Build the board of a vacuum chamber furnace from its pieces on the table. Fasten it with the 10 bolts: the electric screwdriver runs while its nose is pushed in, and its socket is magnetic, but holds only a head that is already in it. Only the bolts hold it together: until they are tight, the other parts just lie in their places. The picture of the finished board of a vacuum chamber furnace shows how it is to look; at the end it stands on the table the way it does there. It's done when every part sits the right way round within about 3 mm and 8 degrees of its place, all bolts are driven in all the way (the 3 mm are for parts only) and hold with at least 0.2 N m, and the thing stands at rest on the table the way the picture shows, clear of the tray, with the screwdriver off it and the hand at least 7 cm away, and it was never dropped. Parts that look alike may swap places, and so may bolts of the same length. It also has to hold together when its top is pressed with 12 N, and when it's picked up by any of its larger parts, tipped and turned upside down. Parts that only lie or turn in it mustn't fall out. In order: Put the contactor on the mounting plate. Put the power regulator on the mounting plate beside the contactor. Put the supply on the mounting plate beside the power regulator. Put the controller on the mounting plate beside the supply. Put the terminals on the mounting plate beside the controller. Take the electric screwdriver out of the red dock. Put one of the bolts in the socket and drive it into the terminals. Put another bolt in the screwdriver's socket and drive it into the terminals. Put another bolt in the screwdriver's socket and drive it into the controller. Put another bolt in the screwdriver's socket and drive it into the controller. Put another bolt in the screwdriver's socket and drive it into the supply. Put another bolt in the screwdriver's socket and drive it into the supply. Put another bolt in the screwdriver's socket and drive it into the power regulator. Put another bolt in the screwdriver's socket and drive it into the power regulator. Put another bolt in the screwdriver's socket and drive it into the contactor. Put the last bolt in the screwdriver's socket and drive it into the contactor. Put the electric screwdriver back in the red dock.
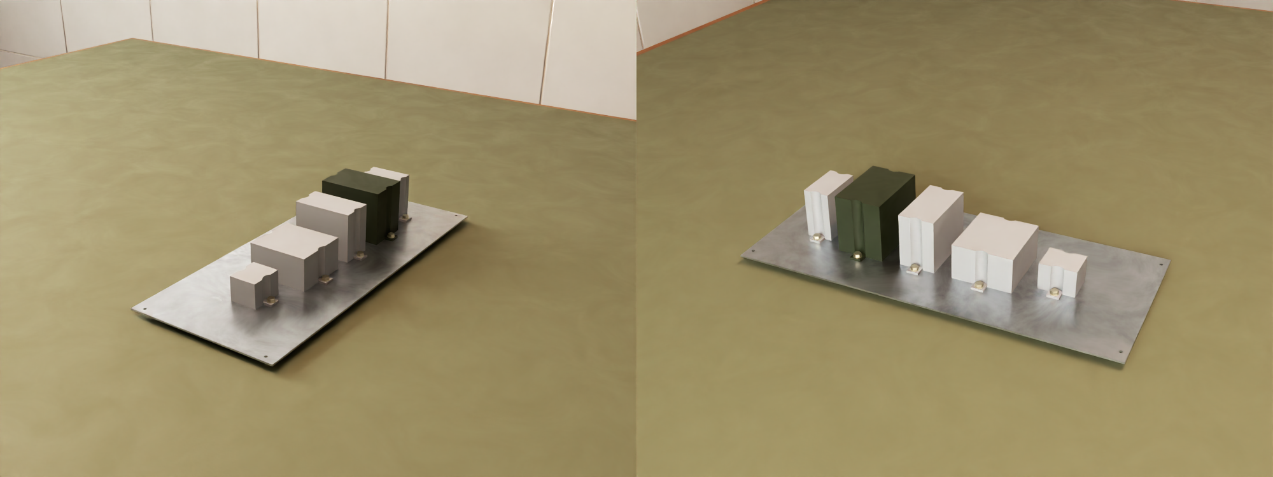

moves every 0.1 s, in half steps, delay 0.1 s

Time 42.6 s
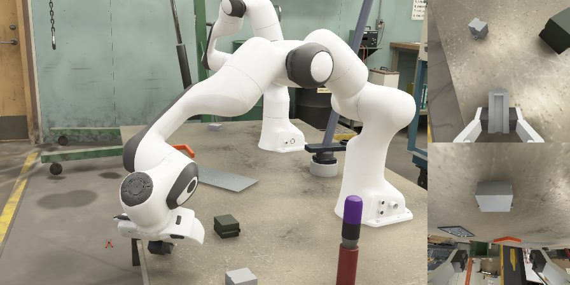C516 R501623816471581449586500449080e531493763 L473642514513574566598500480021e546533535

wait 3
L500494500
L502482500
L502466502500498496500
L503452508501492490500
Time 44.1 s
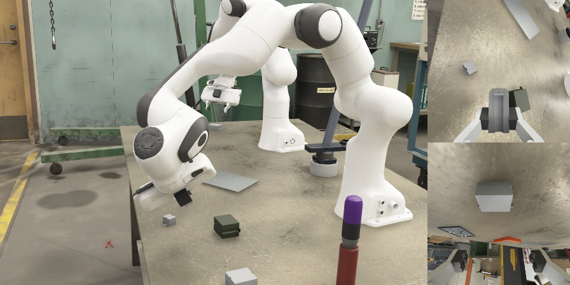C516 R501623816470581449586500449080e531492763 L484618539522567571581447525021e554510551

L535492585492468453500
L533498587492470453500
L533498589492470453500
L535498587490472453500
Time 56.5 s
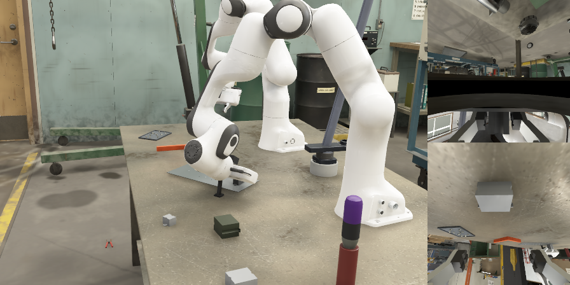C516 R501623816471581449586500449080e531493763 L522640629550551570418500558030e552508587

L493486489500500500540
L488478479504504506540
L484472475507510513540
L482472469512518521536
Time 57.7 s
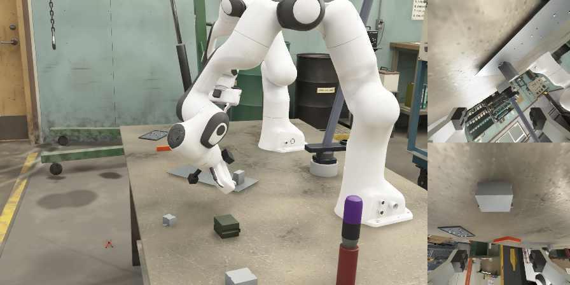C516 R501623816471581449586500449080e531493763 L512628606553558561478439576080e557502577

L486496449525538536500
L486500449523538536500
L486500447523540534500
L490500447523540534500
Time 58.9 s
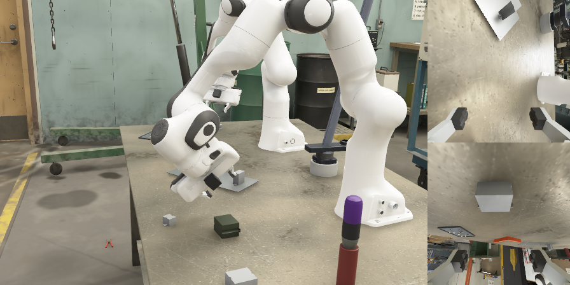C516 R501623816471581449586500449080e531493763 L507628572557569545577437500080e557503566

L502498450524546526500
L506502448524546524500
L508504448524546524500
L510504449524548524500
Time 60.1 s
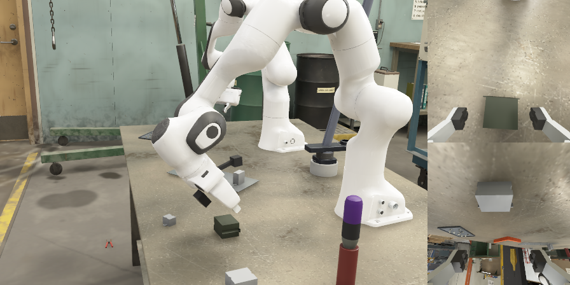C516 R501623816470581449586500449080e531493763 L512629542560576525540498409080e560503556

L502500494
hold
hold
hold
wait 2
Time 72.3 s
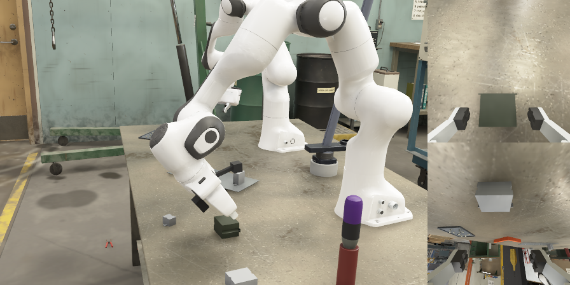C516 R501623816471581449586500449080e531492763 L510634540560576524538499408075e557506555

L498540500
L506532504502500502500
L510522505
L508516503
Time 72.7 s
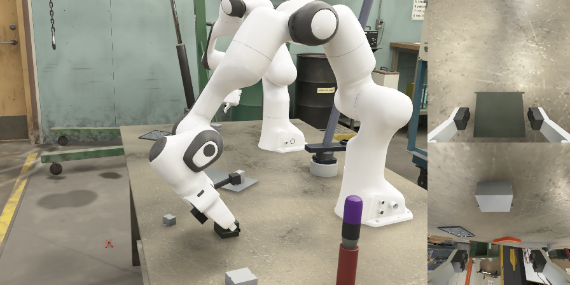C516 R501623816471581449586500449080e531493763 L510641541559577525538500408075e553510553

L506510502
L504506500
hold
hold
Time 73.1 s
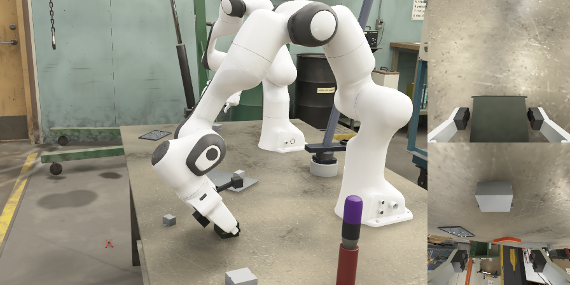C516 R501623816471581449586500449080e531492763 L511643541559577525538500408075e553510553

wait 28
L500500500500500500460
L500500500500500500460
L500500500500500500460
L500500500500500500460
L500500500500500500460
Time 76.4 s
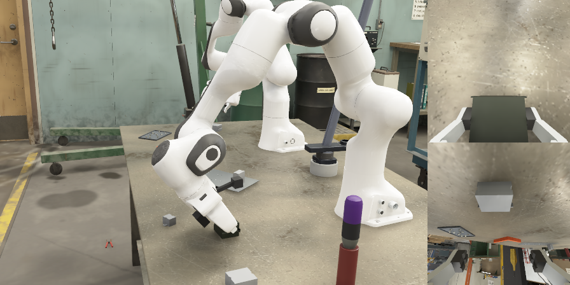C516 R501623816471581449586500449080e531492763 L511643541559577525538500408058e553510553

L500500500500500500490
L500500500500500500490
L500500500500500500490
L500498500
L500486500
L500470504498498498500
L495454510490494495500
L494442520483488493500
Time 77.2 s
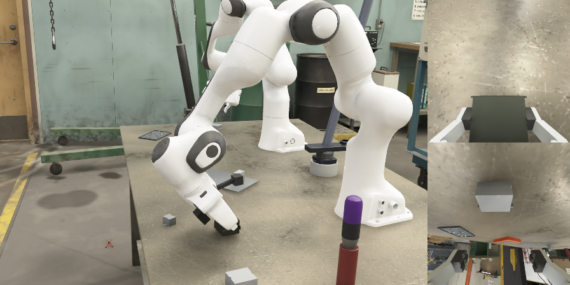C516 R501623816470581449586500449080e531492763 L511637542560576524541497409058e556507555

L489436533473480488500
L488438549463474483500
L487448563457472483500
L484456571455470484500
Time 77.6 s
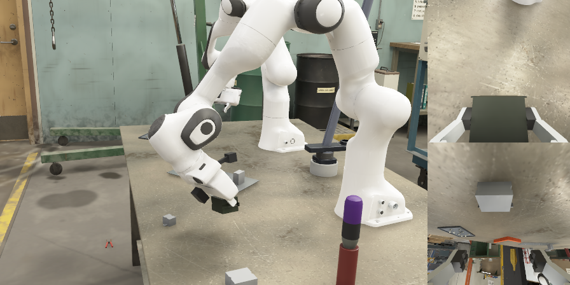C516 R501623816470581449586500449080e531492763 L509625550563576517553473420058e560501563

L486466577455470486500
L487474583453470488500
L489484585453470490500
L491492588450472492500
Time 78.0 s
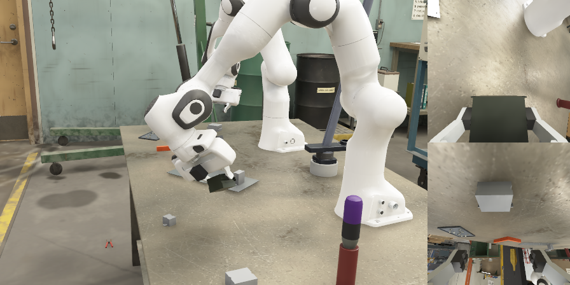C516 R501623816471581449586500449080e531492763 L506618570568574504567441454058e560500572

L493498588450472494500
L497500588450472496500
L497498586450472500500e492508548
L501498588452474502500
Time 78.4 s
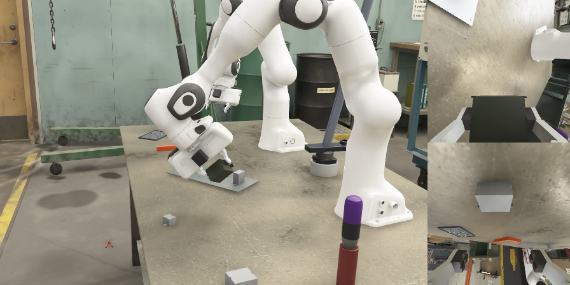C516 R501623816471581449586500449080e531492763 L505618586570571493571430490058e558502581

L503498589452476504500
L507498589449474506500
L507500589449474510500
L509506587451476512500
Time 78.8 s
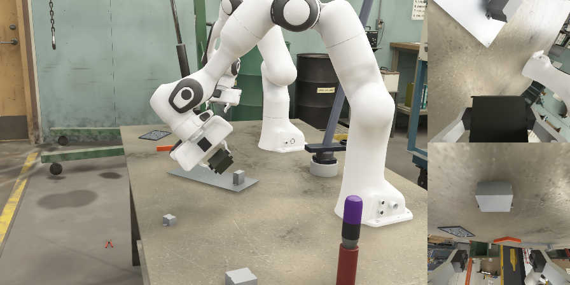C516 R501623816471581449586500449080e531492763 L507618608569569478571440536058e557504591

L511514585451476514500
L514520581451476514500
L516530576450476518500
L515540569452476520500
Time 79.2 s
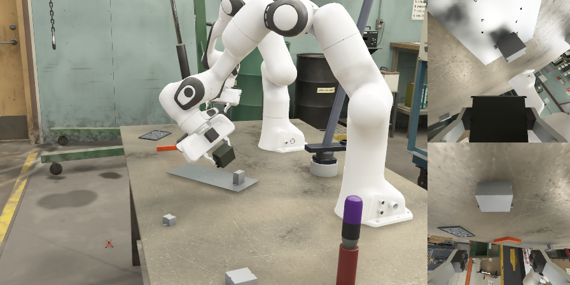C516 R501623816471581449586500449080e531492763 L509621624567567467568464564058e556509602

L513552561458480519500
L510558549467484517500
L507556533477488512500
L505548516487492507500e492532529
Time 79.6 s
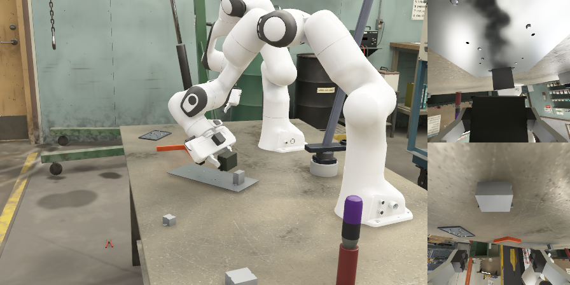C516 R501623816471581449586500449080e531492763 L512632636563565457560495580058e553519612

L502536504496496504500
L500524502
L500512500
hold
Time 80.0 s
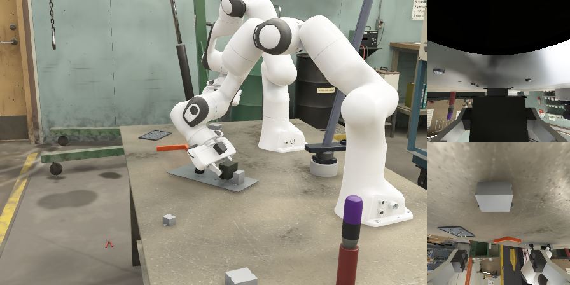C516 R501623816471581449586500449080e531492763 L512640637562565456558499582058e552522615

hold
L500498500498500500500
hold
L500500500
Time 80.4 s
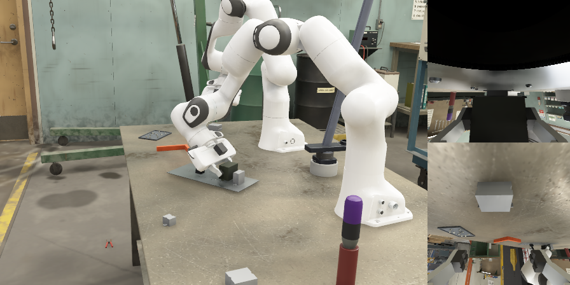C516 R501623816471581449586500449080e531492763 L512639637562565456558500582058e552522615

hold
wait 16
L500500498
L500502498
L500504498
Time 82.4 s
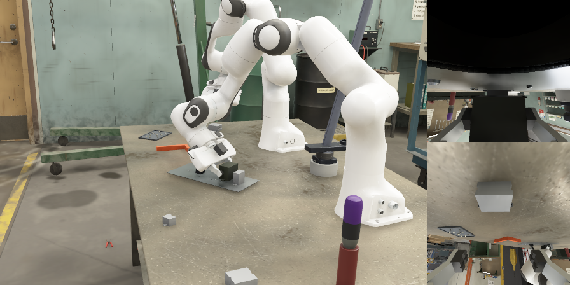C516 R501623816471581449586500449080e531492763 L512640637562565456558500582058e552522615

L500504498500500498500
L500506498
L500506500
L500506500498500500500
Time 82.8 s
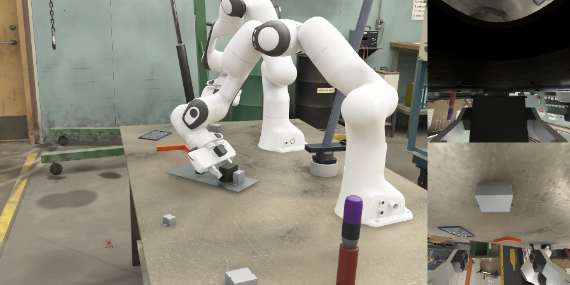C516 R501623816471581449586500449080e531492763 L512641637563564456558499582058e551523615

L500504500
L500504500
L500504500
hold
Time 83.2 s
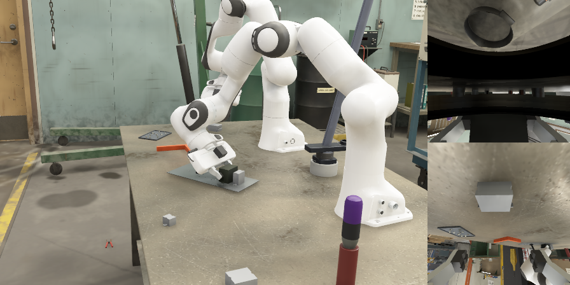C516 R501623816471581449586500449080e531492763 L512642637563564455558500582058e551524615

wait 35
L500502500500500498514
L500502500500500498512
hold
hold
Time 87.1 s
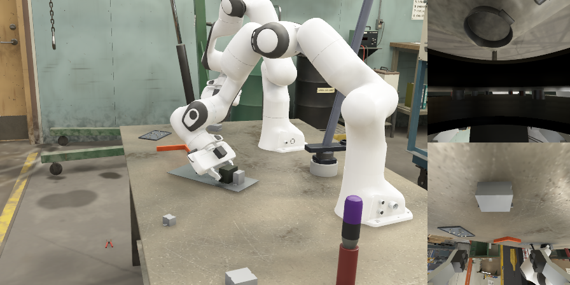C516 R501623816471581449586500449080e531492763 L512642637563563455558500582070e551524615

hold
L498492502
L496480504
L492466505
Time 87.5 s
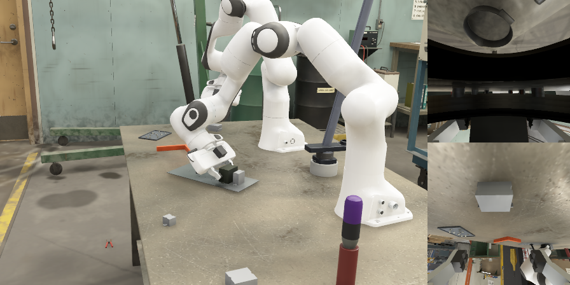C516 R501623816471581449586500449080e531492763 L512640637563563455558500582070e551524615

L490456505500500502510
L488444501502500502500
L488434497502502502500
L491422485504504506500
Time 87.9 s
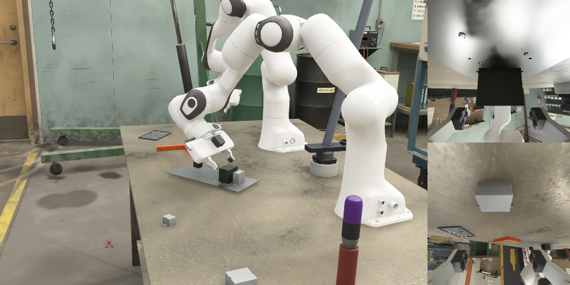C516 R501623816470581449586500449080e531492763 L510629637562565456558500581080e554517612

L494414475505506508500
L493408463507508509500
L491408457507508509500
L490410447509508511500
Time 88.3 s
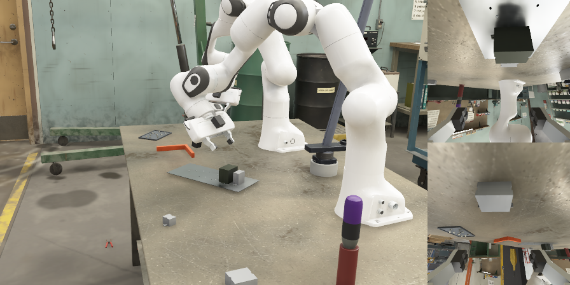C516 R501623816470581449586500449080e531493763 L508607629554572456563500577080e564504604

L491416437509508511500
L494428427507508511500
L496440417507508509500
L495460407507508509500
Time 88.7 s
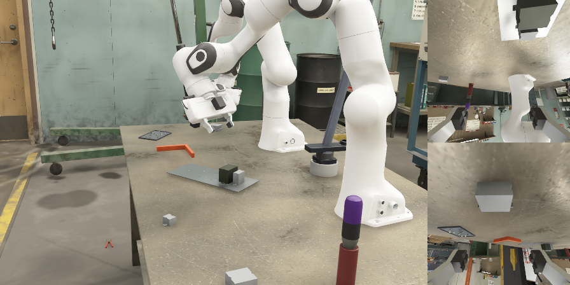C516 R501623816470581449586500449080e531493763 L506592612545579458568500573080e576492593

L494480401507508511500
L494494399509508509500
L490498395509508509500
L492502393509506511500
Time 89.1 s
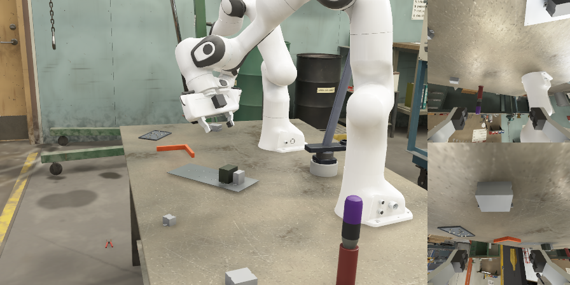C516 R501623816470581449586500449080e531493763 L505591592538584461572499569080e584487584

L494502397509508511500
L496500397509508511500
L498500396509508509500
L500500396509508509500
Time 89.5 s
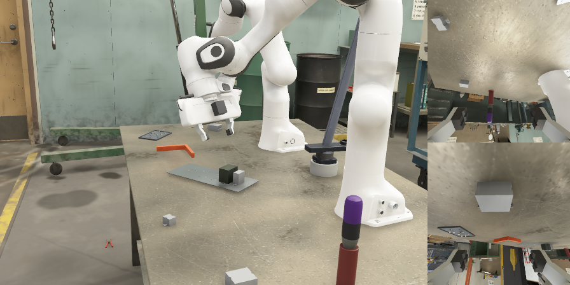C516 R501623816470581449586500449080e531493763 L504591567529589466577499564080e592485576

L504500398509508511500
L504500396509506511500
L504502394509506509500
L506502394509508509500
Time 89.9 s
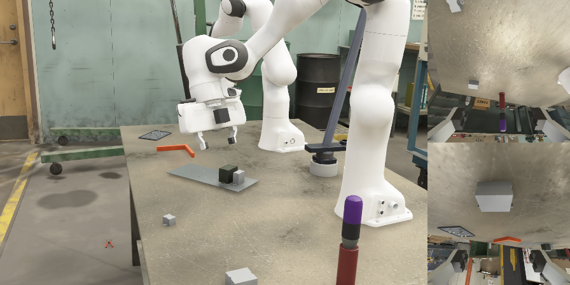C516 R501623816470581449586500449080e531493763 L504591547523593470580500560080e596484571

L508498394509508509500
L512500397511508509500
L514504397511508509500
L514502397509506509500
